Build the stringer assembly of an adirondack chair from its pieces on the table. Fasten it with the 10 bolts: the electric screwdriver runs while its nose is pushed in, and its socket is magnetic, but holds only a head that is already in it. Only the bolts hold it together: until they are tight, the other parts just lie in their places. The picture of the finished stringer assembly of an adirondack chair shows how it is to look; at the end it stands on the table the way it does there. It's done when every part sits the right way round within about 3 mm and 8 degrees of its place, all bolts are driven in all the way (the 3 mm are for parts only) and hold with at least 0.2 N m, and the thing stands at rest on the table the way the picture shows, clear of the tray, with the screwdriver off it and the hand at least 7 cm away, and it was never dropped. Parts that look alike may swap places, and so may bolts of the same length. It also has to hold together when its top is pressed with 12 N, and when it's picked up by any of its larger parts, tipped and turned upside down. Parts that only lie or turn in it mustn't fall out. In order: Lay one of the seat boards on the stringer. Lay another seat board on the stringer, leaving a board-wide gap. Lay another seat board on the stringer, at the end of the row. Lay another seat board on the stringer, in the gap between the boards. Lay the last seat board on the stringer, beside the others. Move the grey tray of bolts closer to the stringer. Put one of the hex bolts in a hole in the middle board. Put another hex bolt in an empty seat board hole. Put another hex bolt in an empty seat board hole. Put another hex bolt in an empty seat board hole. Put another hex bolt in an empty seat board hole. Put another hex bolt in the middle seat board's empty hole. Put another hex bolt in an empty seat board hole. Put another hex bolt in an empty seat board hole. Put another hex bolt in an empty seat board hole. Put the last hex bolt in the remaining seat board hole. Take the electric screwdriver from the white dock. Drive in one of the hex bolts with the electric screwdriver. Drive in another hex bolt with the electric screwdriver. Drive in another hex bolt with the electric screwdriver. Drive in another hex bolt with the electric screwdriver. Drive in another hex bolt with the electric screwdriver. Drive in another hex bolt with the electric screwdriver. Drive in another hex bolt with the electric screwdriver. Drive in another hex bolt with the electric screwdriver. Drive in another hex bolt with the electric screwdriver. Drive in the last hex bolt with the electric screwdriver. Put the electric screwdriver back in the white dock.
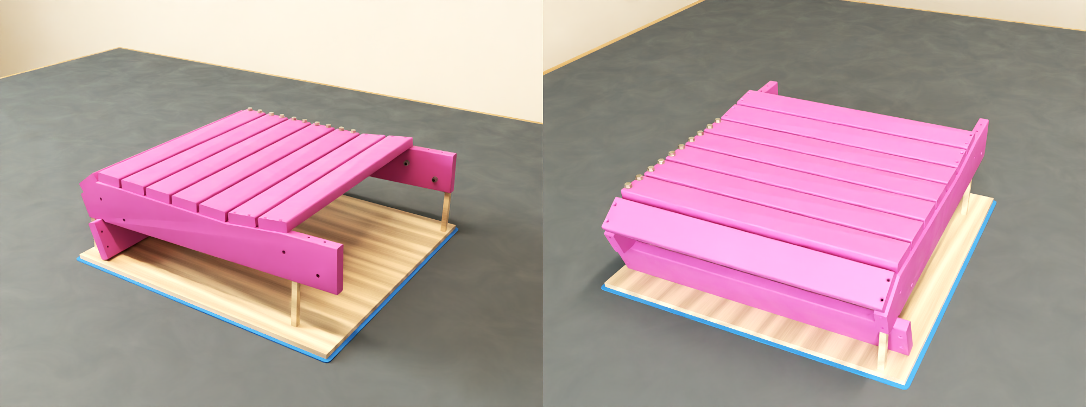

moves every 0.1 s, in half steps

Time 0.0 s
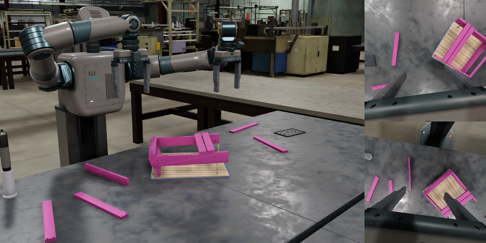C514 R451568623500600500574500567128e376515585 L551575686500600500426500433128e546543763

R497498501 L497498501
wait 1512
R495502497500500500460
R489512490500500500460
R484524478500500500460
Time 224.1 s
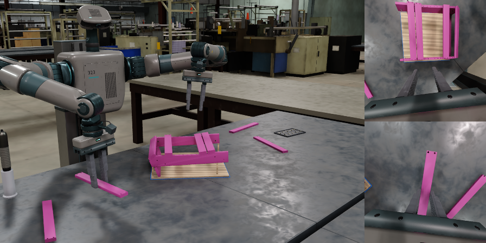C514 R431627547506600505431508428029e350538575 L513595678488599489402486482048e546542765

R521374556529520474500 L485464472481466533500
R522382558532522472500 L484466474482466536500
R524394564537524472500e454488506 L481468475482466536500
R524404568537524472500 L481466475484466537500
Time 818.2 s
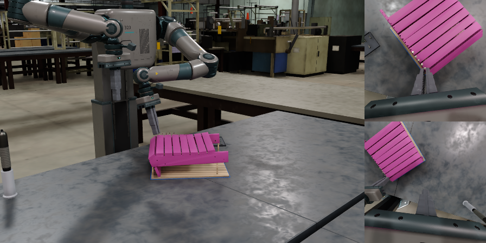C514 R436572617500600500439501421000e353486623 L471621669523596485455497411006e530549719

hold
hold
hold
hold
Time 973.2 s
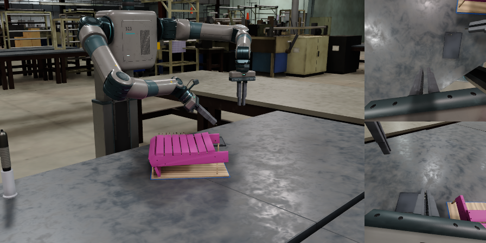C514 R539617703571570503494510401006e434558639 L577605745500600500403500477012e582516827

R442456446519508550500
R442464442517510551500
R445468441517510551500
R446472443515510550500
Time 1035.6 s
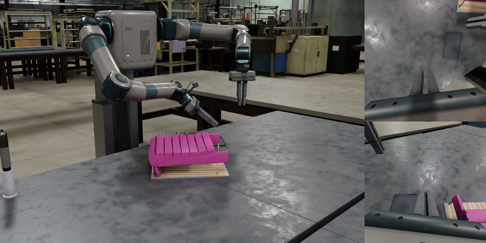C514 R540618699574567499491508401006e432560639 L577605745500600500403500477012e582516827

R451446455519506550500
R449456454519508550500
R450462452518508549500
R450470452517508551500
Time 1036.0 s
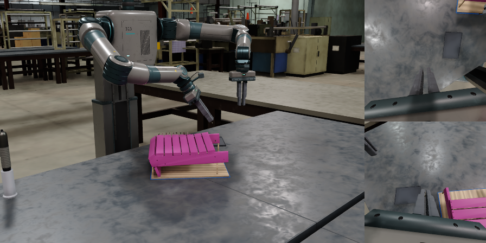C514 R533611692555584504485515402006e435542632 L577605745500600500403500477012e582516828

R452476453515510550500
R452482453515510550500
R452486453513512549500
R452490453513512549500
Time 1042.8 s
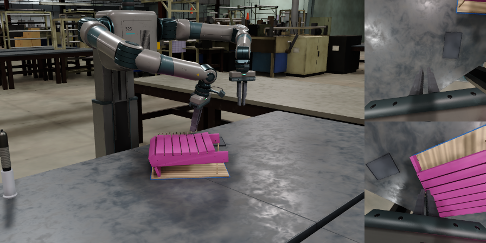C514 R511618669478596517456506410006e447530635 L577605745500600500403500477012e582516828

R496504498
R496504498
R497504501
R497506501
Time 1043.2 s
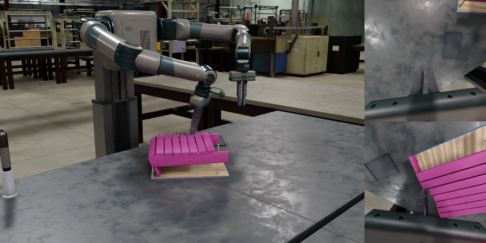C514 R511618669478596517456506410006e447531635 L577605745500600500403500477012e582516828

R497506501
R497508501
R497508501
R497508501
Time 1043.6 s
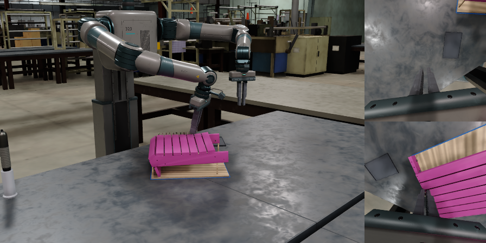C514 R511620669478596517457506410006e447531635 L577605745500600500403500477012e582516828

R498508499
hold
hold
hold
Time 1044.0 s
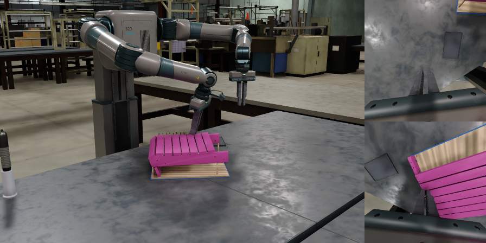C514 R511621669478596517456506410006e447532635 L577605745500600500403500477012e582516828

hold
hold
hold
hold
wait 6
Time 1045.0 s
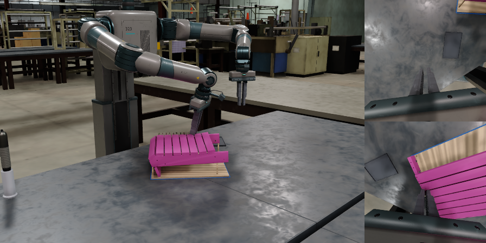C514 R511621669478596517456506410006e447532635 L577605745500600500403500477012e582516828

hold
hold
hold
hold
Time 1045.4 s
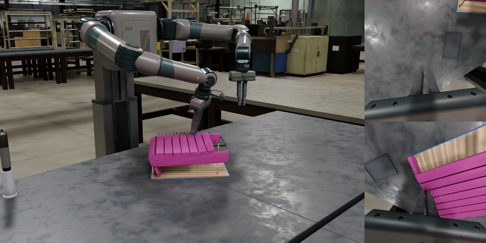C514 R511621669478596517456506410006e447532635 L577605745500600500403500477012e582516828

hold
hold
hold
hold
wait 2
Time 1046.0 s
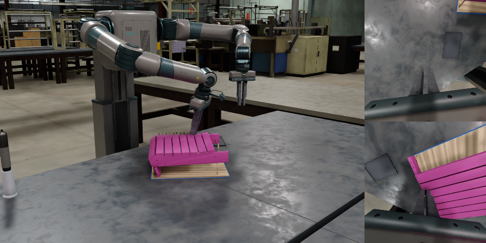C514 R511621669478596517456506410006e447532635 L577605745500600500403500477012e582516828

hold
hold
hold
hold
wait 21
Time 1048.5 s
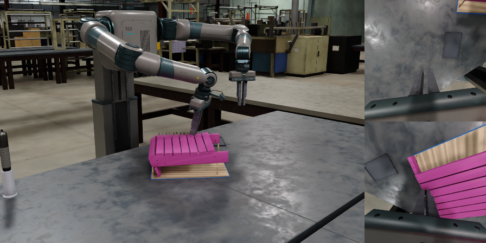C514 R511621669478596517456506410006e447532635 L577605745500600500403500477012e582516828

hold
hold
R497498501500500500514
R497498501500500500506
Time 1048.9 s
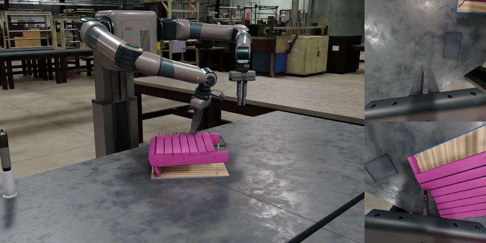C514 R511621669478596517456506410020e447532635 L577605745500600500403500477012e582516828

hold
hold
hold
hold
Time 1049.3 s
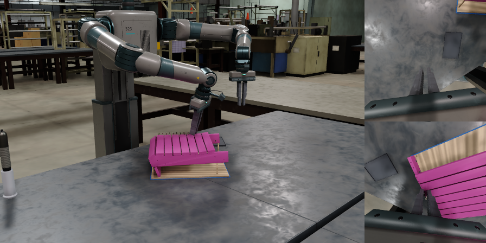C514 R511621669478596517456506410012e447532635 L577605745500600500403500477012e582516828

R497494501
R497482501
R498462499e504474496
R493438496498502499500
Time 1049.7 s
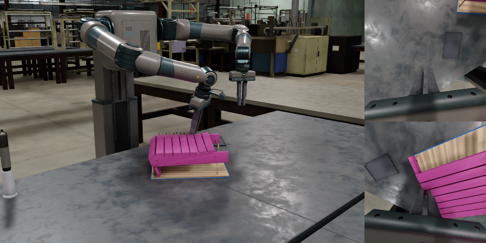C514 R511619669478596517456506410012e447531635 L577605745500600500403500477012e582516828

R482418491497504501500
R465402480496510500500
R445396468495514502500
R423396457495520502500e422434450
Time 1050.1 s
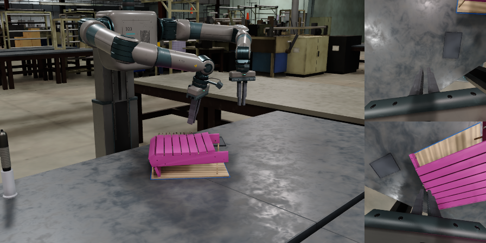C514 R508606667479597516453504412012e442522630 L577605745500600500403499477012e582516828

R405404445493524501540
R395416438493526501540
R389426432493528501540
R383436430493530501500e376454457
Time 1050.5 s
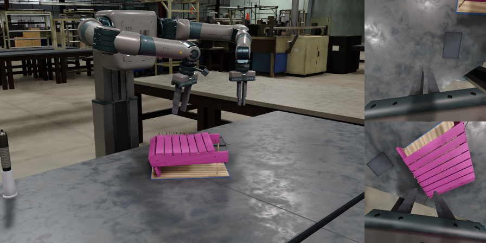C514 R494592658481597514442501419054e426513622 L577605745500600500403500477012e582516828

R380442428492530503500
R380448428492532503500
R378456427492532503500
R376460426491532500500
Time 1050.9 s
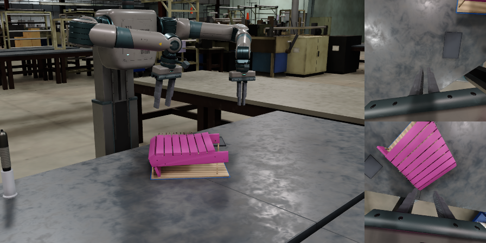C514 R476584646483598513429497429054e405507616 L577605745500600500403500477012e582515828

R374464425491532500500e359474491
R376466426491532500500 Le502508496
R379468425491532500500e365478506
R379472425493532501500 Le502508496
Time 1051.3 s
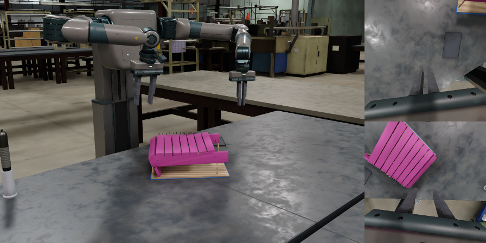C514 R457579635486598511418495443054e383504615 L577605745500600500403500477012e582515828

R379474425493532501500e369486519
R376480426493532501500
R373484427491532500500
R375486428492534498500
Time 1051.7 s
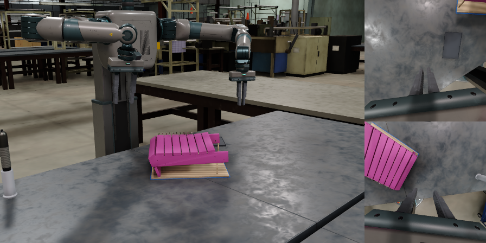C514 R439576623488599510410493458054e362502619 L577605745500600500403500477012e582515828

R374490430492534498500
R375490428492534498500
R375492428492534498500e396502546
R372492424494532499500 Le500506496
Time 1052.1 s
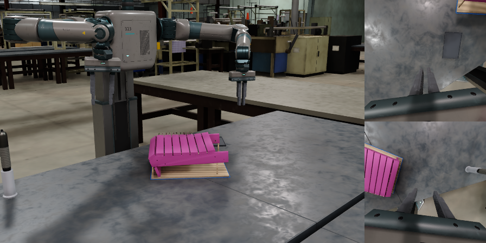C514 R420575612491599508403493475054e343504625 L577605745500600500403500477012e582515827

R372492422494532499500
R371490423494534499500
R374486425492534498500
R373490427492534498500
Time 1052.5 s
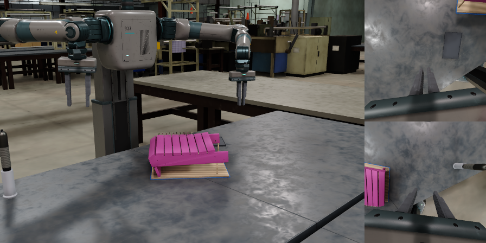C514 R401573599494600506400494493054e329505633 L577605745500600500403500477012e582516828

R373496427492534498500
R374500425494534499500
R375502423495534497500
R374504425495534497500
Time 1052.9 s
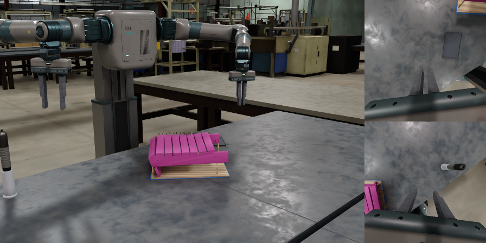C514 R382573588496600504401496511054e320506640 L577605745500600500403500477012e582516828

R373508427493532496500
R372510429493532496500
R377512429495532497500
R387514431495530497500
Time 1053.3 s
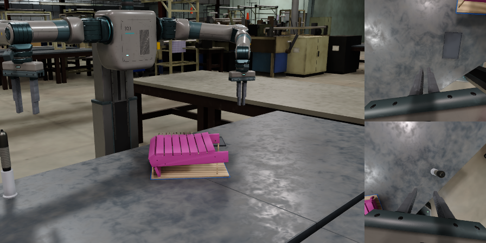C514 R363575576499600502404498528054e315507645 L577605745500600500403500477012e582516827

R401516439494526499500
R418522450496522500500
R436526463496518500500
R458526477
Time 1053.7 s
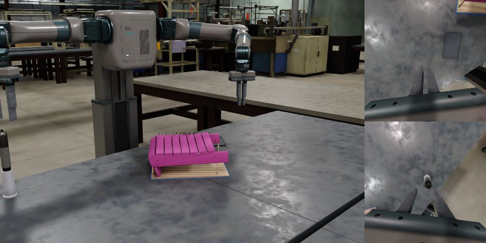C514 R349578567500600501408500540054e315507645 L577605745500600500403500477012e582516827

R475522487
hold
hold
R499500502
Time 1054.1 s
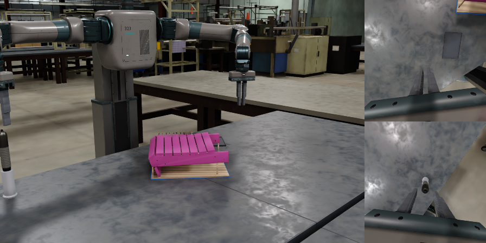C514 R346581565500600500409500542054e315507645 L577605745500600500403500477012e582516827

hold
hold
R501498503500502500500
hold
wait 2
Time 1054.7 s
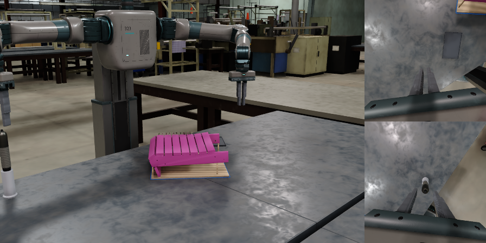C514 R346582565500600500410500543054e315507644 L577605745500600500403500477012e582516827

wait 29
R500498504
R499508506
R500520509
R500542509
R501562507
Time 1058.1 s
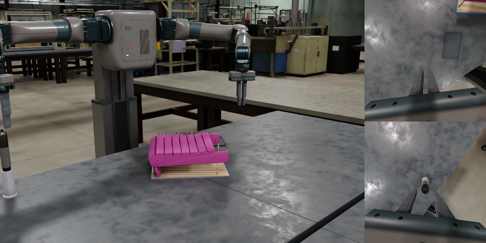C514 R346584565500600500410500543054e315508645 L577605745500600500403500477012e582516827

R500582504
R499594502
R499596502
R498592504
